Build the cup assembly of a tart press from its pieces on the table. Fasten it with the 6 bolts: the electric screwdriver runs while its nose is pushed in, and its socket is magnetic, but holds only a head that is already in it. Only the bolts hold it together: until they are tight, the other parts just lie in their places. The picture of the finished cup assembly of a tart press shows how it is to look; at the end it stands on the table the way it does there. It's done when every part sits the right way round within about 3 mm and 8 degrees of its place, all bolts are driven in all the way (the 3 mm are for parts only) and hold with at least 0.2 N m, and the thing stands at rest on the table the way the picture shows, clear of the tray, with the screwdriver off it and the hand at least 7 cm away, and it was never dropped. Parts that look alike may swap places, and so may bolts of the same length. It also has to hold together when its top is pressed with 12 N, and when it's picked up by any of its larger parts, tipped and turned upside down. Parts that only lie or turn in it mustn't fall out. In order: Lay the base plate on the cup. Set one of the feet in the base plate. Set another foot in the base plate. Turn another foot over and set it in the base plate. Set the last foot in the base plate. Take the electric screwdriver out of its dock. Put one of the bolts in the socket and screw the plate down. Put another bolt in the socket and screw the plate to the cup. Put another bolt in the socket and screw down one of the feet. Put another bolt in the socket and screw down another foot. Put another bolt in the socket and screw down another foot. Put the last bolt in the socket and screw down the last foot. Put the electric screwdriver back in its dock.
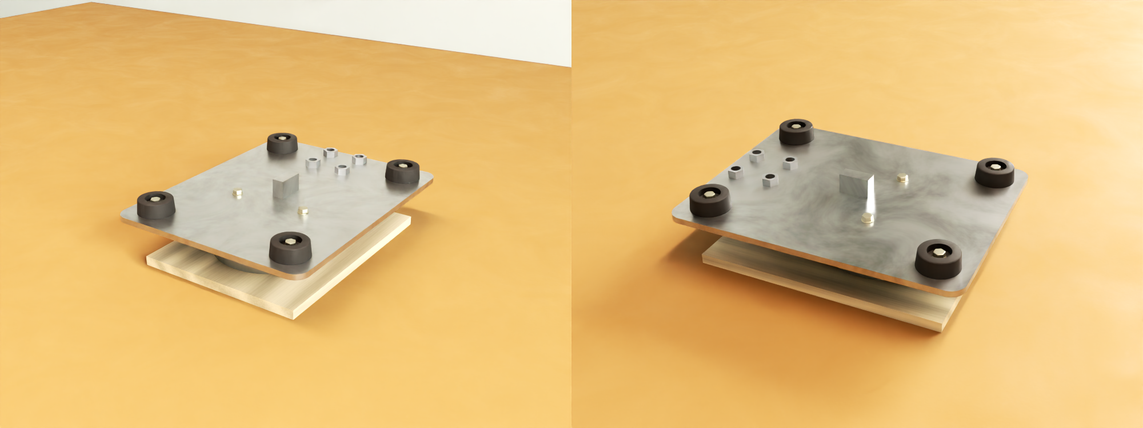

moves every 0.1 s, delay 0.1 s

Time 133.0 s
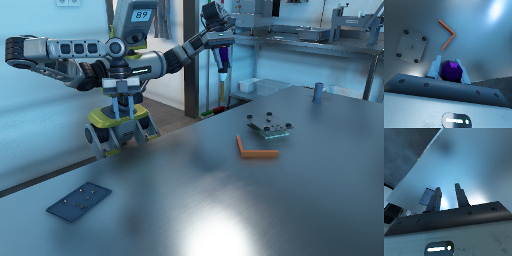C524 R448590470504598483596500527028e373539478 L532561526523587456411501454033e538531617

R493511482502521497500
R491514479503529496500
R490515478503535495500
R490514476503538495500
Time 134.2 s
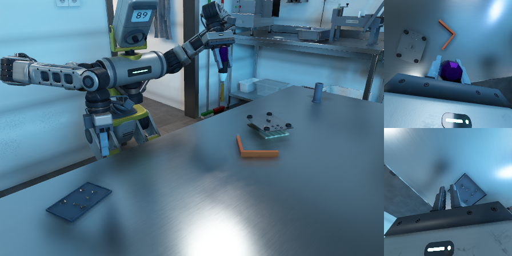C524 R436608442502600493530493405012e369552474 L532561526523587456411501454033e538531617

R490515477502539498500
R490515477502540499500
R490515477503539499500
R491515477502537500500
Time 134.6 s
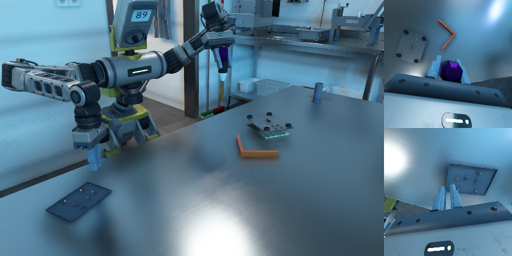C524 R431614432501600497472497404012e371556472 L532561526523587456411501454033e538531617

R491515479502533500500
R493514483501526500500
R494513487501518500500
R496509491500510500500
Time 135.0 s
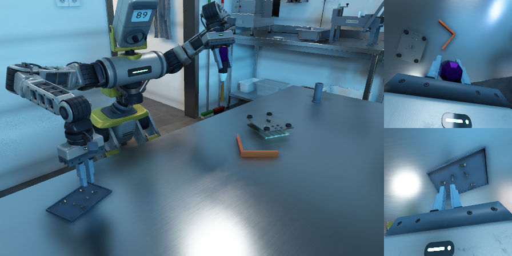C524 R428621424500600500434500425012e374558471 L532561526523587456411501454033e538531617

R498506495
R499503498
R499501499500500500500
hold
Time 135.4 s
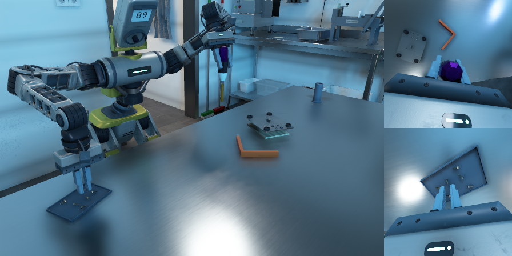C524 R427623422500600500429500429012e374559471 L532561526523587456411501454033e538531617

hold
hold
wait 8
R501503500
R501506500
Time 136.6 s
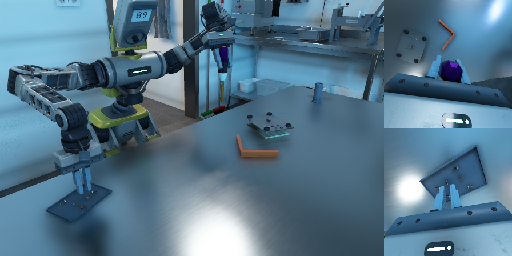C524 R427623422500600500429500429012e375559471 L532561526523587456411501454033e538531617

R501509500500499500500
R500510500
R500509500
R500507500
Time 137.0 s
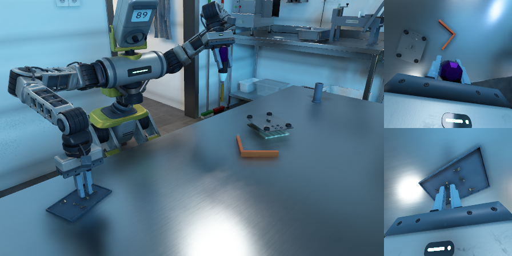C524 R427627422500600500430500429012e375560470 L532561526523587456411501454033e538531617

R500505500
hold
R500502500
R500502500500500500497
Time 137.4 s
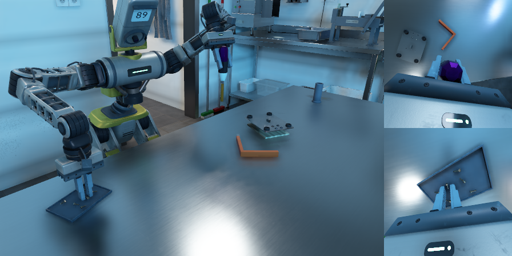C524 R427628422500600500430500429012e375561470 L532561526523587456411501454033e538531617

hold
hold
hold
R500502500500500500492
hold
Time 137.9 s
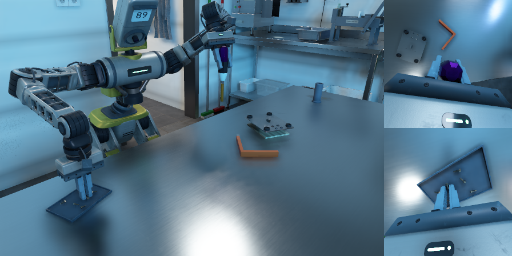C524 R427628422500600500430500429002e375561470 L532561526523587456411501454033e538531617

hold
hold
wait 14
R500501500 L499499499
R500498501 L497498497500497500500
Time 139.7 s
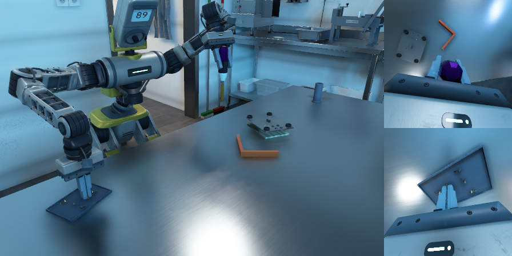C524 R427628422500600500430500429002e375561470 L532561526523587456411501454033e538531617

R502493503 L494497493500494500500
R507487508501498497500 L490495489501488501500
R514484514502495494500 L488494485501482501500
R522484523504491491500 L485493482501476500500
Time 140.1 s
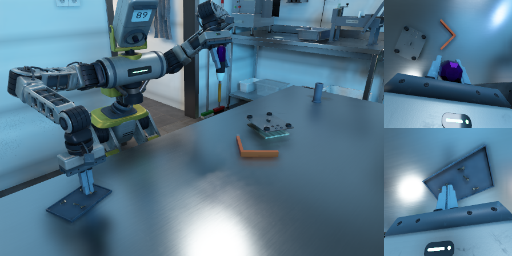C524 R431624425504600501433504426002e374559471 L528559521529588462420500440033e534526610

R530485530505488488500 L484493481500472500500
R535488536505486485500 L484494482499471500500e469479463
R538491540505485483500 L486496483499472499500
R538491541505485481500 L488499487499477498500
